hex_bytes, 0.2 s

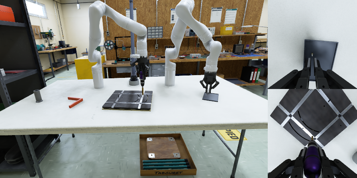R 50 267 1038, 0 100 -1, -58 0 81, 31. L 526 387 1013, 1 100 0, 91 -1 -42, 8. Camera 430, -1 33 94, 100 4 0

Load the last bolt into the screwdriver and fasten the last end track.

7F97F47B1800800800C0C80D7FC85E800800800E5B
